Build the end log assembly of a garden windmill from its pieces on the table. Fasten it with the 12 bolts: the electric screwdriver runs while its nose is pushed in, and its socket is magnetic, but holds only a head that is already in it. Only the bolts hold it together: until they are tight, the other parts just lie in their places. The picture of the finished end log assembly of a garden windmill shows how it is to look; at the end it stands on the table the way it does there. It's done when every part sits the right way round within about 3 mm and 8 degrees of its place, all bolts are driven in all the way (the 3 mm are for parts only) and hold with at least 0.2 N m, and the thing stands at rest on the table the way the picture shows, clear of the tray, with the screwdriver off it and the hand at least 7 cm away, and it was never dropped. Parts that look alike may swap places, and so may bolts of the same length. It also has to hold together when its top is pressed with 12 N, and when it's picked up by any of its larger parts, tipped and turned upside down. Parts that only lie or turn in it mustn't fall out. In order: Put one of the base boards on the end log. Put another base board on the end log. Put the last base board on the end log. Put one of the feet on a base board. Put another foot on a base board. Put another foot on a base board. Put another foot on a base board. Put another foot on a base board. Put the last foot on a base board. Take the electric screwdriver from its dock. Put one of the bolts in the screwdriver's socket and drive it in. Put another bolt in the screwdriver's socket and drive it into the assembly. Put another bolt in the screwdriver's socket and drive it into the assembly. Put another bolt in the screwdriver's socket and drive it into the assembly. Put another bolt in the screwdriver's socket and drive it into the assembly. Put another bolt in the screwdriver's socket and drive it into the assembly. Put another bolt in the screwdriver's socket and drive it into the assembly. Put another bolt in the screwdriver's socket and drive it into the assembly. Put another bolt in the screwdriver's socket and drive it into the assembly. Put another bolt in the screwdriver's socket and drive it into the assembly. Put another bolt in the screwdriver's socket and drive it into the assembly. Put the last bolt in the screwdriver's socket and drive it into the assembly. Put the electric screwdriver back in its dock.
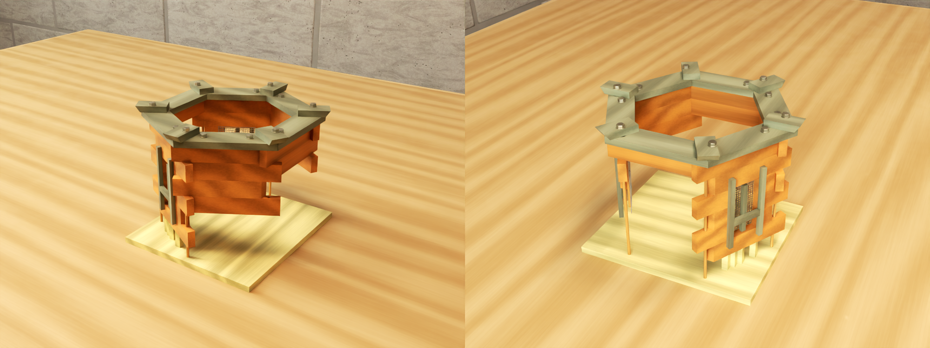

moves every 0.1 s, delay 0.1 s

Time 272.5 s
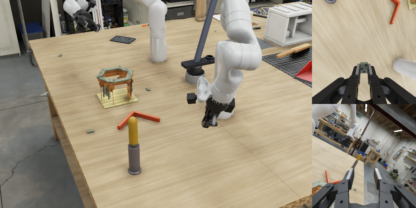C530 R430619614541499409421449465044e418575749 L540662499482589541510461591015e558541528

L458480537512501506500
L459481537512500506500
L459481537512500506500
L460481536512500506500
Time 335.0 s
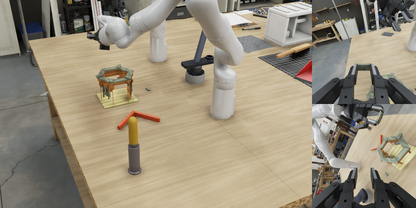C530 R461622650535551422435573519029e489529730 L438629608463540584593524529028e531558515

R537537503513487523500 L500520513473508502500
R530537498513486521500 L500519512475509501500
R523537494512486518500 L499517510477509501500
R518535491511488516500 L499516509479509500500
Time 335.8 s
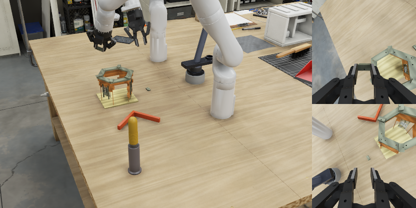C530 R482651647521587455403525503030e501528728 L438644616478583551593534485028e523543552

R508523490508491509500 L500512505487507498500
R506523490507491508500e476504473 L500511504488507498500
R506524490507491508500 L500510505489507498500
R505525491508491508500e487506462 L500511505488507498500
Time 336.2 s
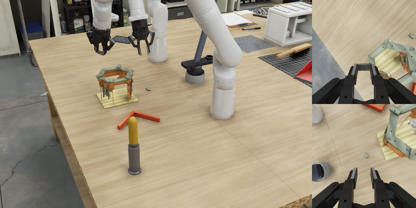C530 R485660643516593466401514493030e488529720 L437648618484591538592528471028e517544562

R505525490509490508500 L501512504488508497500
R504525490509490508500 L501513504487509497500
R504528490510489508500 L501514504487509496500
R504536489512487508500 L501518505485510495500
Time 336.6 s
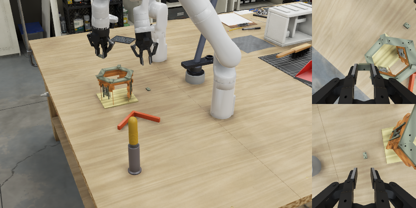C530 R488672639509598481403504478030e483533703 L437653620492597521588517455028e511547571

R505543489512487508500 L501522504485510495500
R504541490509491506500 L501523505489508496500
R503532493506495504500 L501521504494505498500
R500521497 L501517503
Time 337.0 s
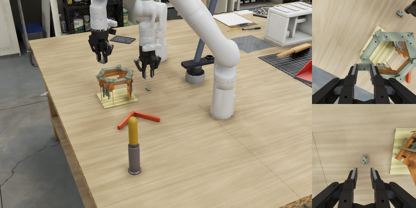C530 R490688634502600497408500461030e482542678 L438661622500600503581502442028e502554582

R500513499500499501500 L500511502
L500505501500500500500
R500502501
hold
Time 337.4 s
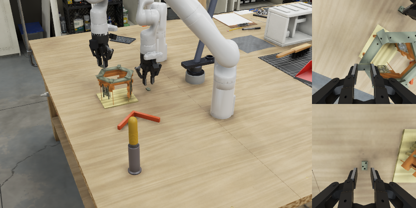C530 R490695633500600499409500459030e483546671 L438666623500600501580500440028e500556584

R500500500
hold
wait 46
L500501500
L501503501499501501500
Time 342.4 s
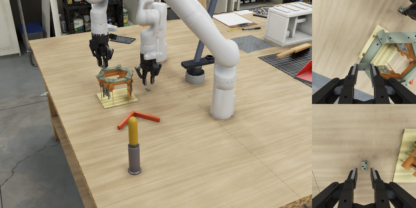C530 R490695633500600499409499459030e483546671 L438666623500600501580500440028e500556584

L501504501
L500504502500501501500
L499502501500501501500
hold
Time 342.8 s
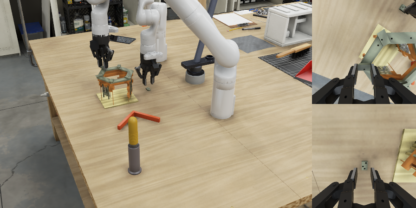C530 R490695633500600499409499459030e483546671 L438668623499600500579501439028e500556584

hold
hold
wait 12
L500501499501500499500
hold
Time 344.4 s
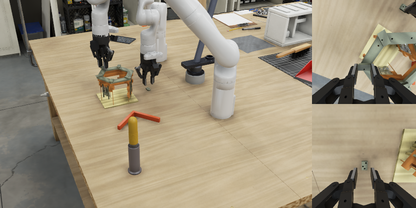C530 R490695633500600499409499459030e483546671 L438668623499600500579501439028e500556584

L500500498
hold
hold
L500500500
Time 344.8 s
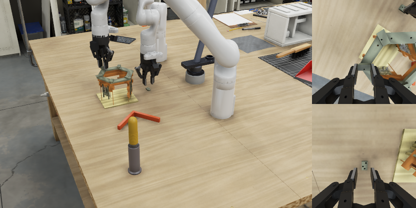C530 R490695633500600499409499459030e483546671 L438668623500600501579501439028e499556584

hold
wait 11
L500500501499500501500
hold
hold
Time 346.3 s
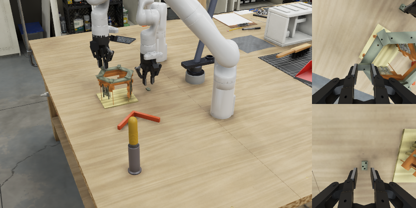C530 R490695633500600499409499459030e483546671 L438668623499600500579501439028e500556584

hold
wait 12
L500501500
L500502500
L500503500
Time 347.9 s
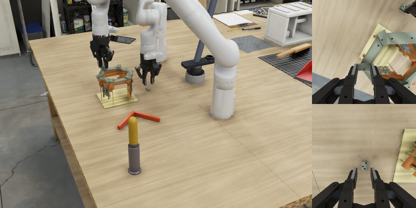C530 R490695633500600499409499459030e483546671 L438668623499600500579501439028e500556584

L500503500
hold
hold
hold
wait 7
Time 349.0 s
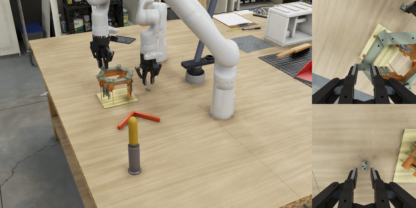C530 R490695633500600499409499459030e483546671 L438669623499600500579501439028e500556584

hold
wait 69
L500502500500500500514
L500502500500500500512
hold
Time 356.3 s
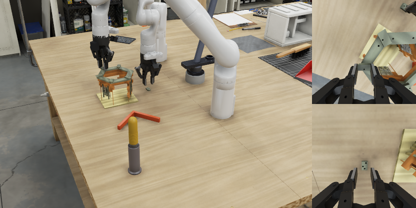C530 R490695633500600499409499459030e483546671 L438669623499600500579501439029e500556584

hold
hold
R500502500 L500495500
R500505500 L500490501
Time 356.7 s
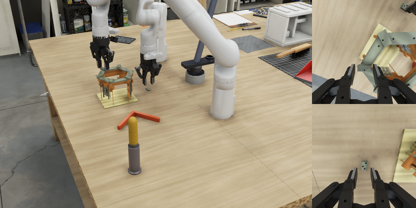C530 R490695633500600499409499459030e483546671 L438669623499600500579501439040e499557584

R500510501 L499483500501498500500
R500514501 L499480499503496501504
R500514501 L499479497506492502500
R500510500 L501480497510487503500
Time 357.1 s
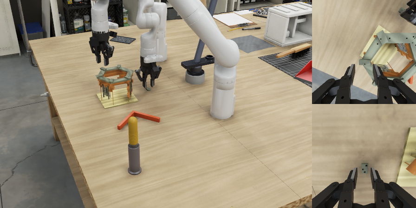C530 R490699633500600499409500460030e483548668 L438662623497600503581504442042e502554583

R500506501 L501482496513482503500
R500503501500500500470 L501482495516479503500
L501483493518478502500
L501483491518478501500
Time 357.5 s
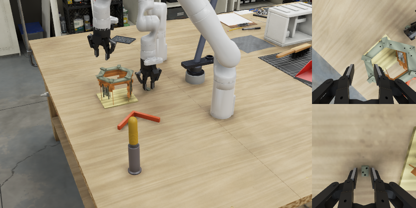C530 R490702633500600499409499459030e483550666 L438654621490597521593516468044e510547574

L501484490519479500500
L501484488520479499500
L501485487520480498500
L501484488521481497500e519496472
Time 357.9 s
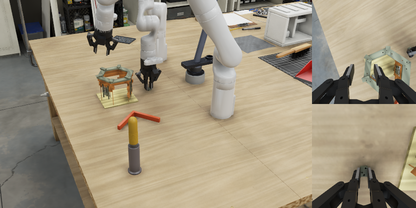C530 R490701633500600499409499459015e483550666 L439649618482590539598520499044e520543562

L502485489522481495500
L502486488522482494500
R500496500 L502486488522483493500
R499489499 L502486487523484493500
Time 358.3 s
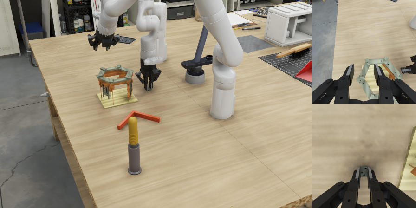C530 R490701633500600499409499460015e483550666 L440641612473575560594507534044e527541551

R498479501499502499500 L502486486524485492500
R498471505497506498500 L501487486524486491500
R498464509494511496500 L501487486524487490500
R497461512491517494500 L502486486525489489500
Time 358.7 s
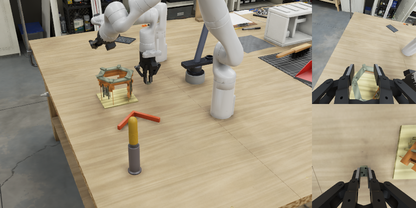C530 R489691634501600496406500465015e482545674 L440635607466557575583481552044e531544537

R495462513490521492500 L501486486524490489500
R495466513490522491500 L502487488523492489500
R495470512490521490500 L502488490522493490500
R495474510491518490500 L501490490519495491500
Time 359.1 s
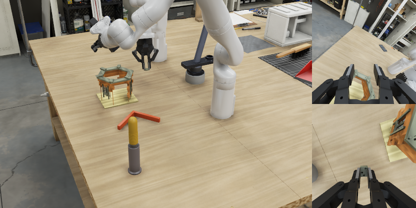C530 R488676640508598480400507494015e482534698 L441630601462536585570451552044e532551524

R495477508493516491500 L501492491517496491500
R495478507494515491500 L500493491516497492500
R495478507494514490500 L501493491515498492500
R495478507494514489500 L501491491515498492500
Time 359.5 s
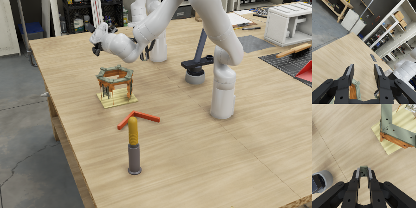C530 R486667643512594468403517514015e485530717 L441626598460522589560433543044e532558515

R494477506494514489500 L501491490515498492500
R493474508494515487500 L502491490514499493500
R490470509493518485500 L501489488513499493500
R487467507492520482500 L498489492510499495500
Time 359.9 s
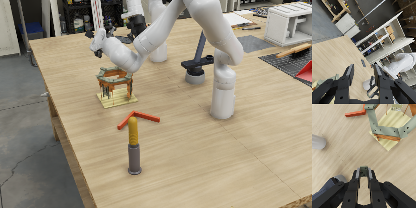C530 R483655648519587455413537534015e496529727 L442622593459506591549418528044e532564508

R484465506491520480500 L495492501506500497500
R481463505492519479500 L493495508
R480462504493518478500 L493498509
R478464500493517476500 L496499506
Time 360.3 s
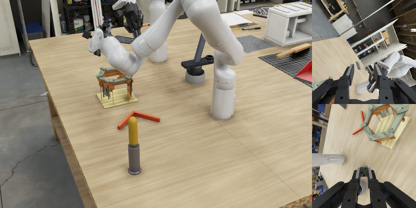C530 R477640651526575439440562550015e507528729 L440619594459501591546414521044e530566507

R475467496493517475500 L499500503
R471471492494516474500 L500500501
R468474489494515474500
R466478485495513474500
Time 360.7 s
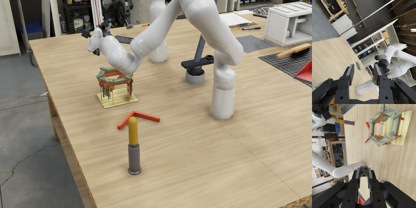C530 R466627649533558426478581554015e497528729 L439619595459501591546414521044e529566507

R466480482495512473500
R467484478495511472500
R469488476495511472500e444515496
R471493473495509471500
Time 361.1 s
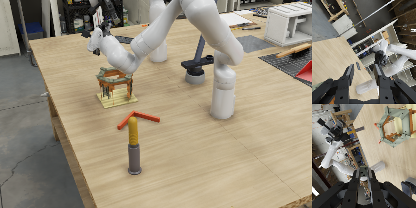C530 R453619641539539416520585549015e476532729 L439619595459501591546414521044e529566507

R472495470496508471500
R472498468496507471500
R474500467496505471500 L500500500501500500500
R476503466496504473500
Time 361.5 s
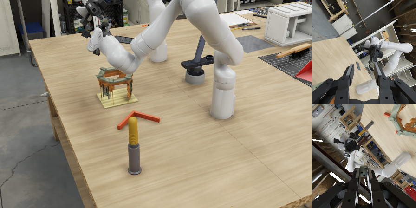C530 R441617628541517411558570540015e453541726 L439619595459501591546414521044e529566507

R479506464497502477500
R484506464498501484500
R490506467499501491500
R498503474
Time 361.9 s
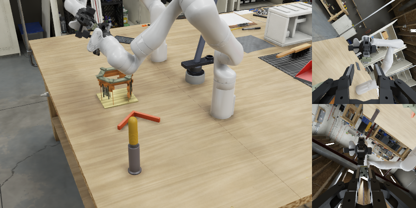C530 R433618615542502409576553537015e434554720 L439619595459500591546413521044e529566507

R503501483500501499500
R503499491
hold
hold
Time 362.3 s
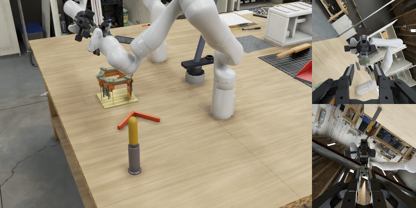C530 R433619607542500409578551536015e432557715 L439619595459500591546414521044e529566507

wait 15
L499500501
L497500504500501500500
L496500508
L494500512499502501500
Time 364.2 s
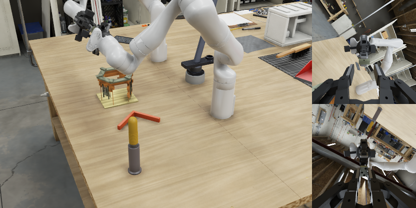C530 R433619607542500409578551536015e432556715 L438619596460500592546414520044e529567507

L493499514
L494500512
L496500508
hold
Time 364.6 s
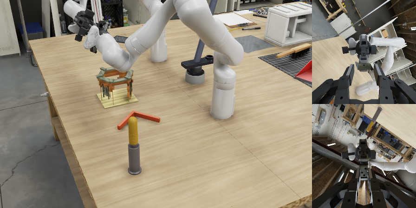C530 R433619607542500409578551536015e432556715 L436619601461501592547414520044e525567509

hold
hold
L500500500500500500460
L500500500500500500460
L499500500500500500460
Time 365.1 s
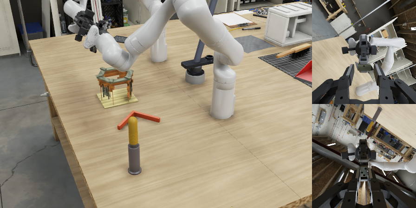C530 R433619607542500409578551536015e432556715 L436619602461501592547414520042e524567509

L499500500500500500490
L500500500500500500490
L500500500500500500490
hold
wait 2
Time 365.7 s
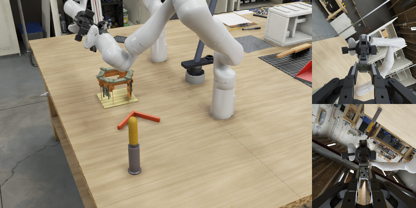C530 R433619607541500409578551536015e432556715 L436619602461501592547414520029e524567509

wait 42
R501500500500500500515
R501500500500500500513
hold
hold
R498500501
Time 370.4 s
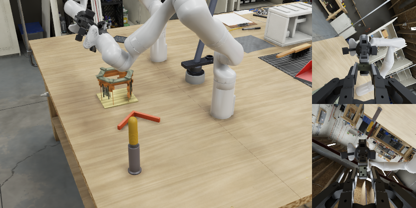C530 R434619607541500409578551536029e432556715 L436619602461501592547414520029e524568509

R497500506
R494501514
R490502525
R488503535501500502500
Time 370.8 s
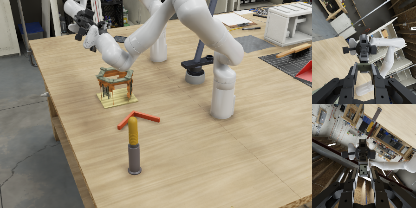C530 R433619610541500409578551536028e432556717 L436619602461501592547414520029e524568509

R488503544502499505500
R491504548503498509481 L501501499499500500500
R493508552505498514500 L505502497496500500500
R496511553506497517500 L510504495491500501500
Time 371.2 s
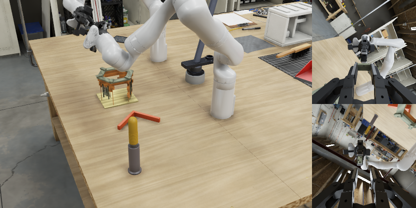C530 R428620625541504409576554537028e434553726 L436619602461501592547414520029e524567509

R498513554507496519500 L516509498485501503500
R499515553508495519500 L520514503479502504500
R501516555508494519500 L521517509475503504500
R503516556508493519500 L520519511473504504500
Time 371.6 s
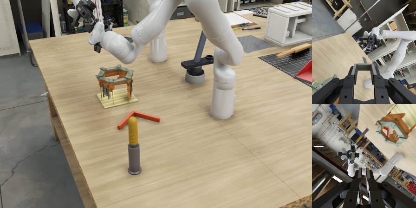C530 R427625647541523412559567545008e444546734 L441622601462514591550420533029e531557516

R504516556508492519500 L520519512473506503500
R504516554508491518500 L520518511473506503500
R503516553508490518500 L520518512473508503500
R504516551508490517500 L519518513473509502500
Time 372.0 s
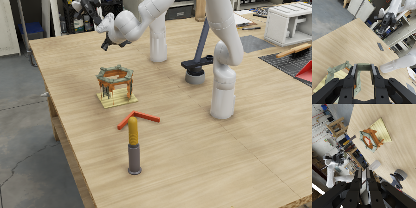C530 R429633674539545420532574558008e453541739 L451631605466549580559444559029e539543534

R503517550509489517500 L518519512474510501500
R503517550509489516500 L517518513475510501500
R503515549508488515500 L516518512476510500500
R504515548508489514500 L514517511477511499500
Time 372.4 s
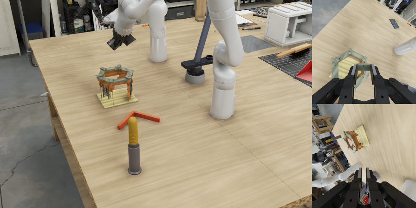C530 R430639695537563432505572570008e460538741 L458639611475575562569469565029e543535552

R504514546508489513500 L512516509478511498500
R505514545508488512500 L511516509479511498500
R506514545508488511500 L511517509479512497500
R505515546509488511500 L512519508479512496500
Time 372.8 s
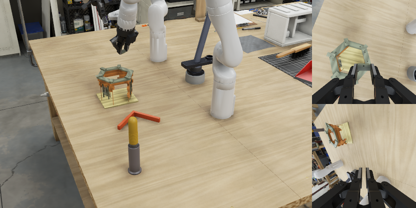C530 R432645715533577445480563575008e466536743 L464646615485591539579488560029e541533564

R503517548509487511500 L512522507479512495500
R503518550510485511500 L512525507480512495500
R504519551510485511500 L510526507483511495500
R503519551510484511500 L509527506488508496500
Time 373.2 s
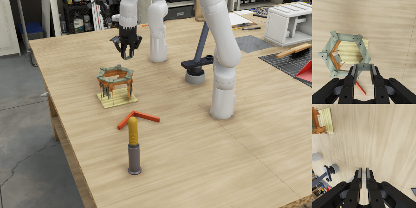C530 R434653735529587461457548576008e469535745 L468654617495599512588499547029e532536574

R503520552511484510500 L506526504493505497500
R504521552512484509500 L504521502
R505522550512484508500 L502513500
R504523549511483507500
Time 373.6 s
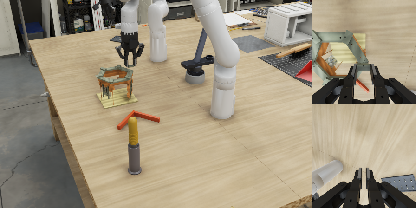C530 R436661757523595480435530570008e472535746 L471664619500600500592500539029e523540580

R505524548512483506500 L500502500
R506524546512483506500
R507524545512483505500
R507525546513484504500
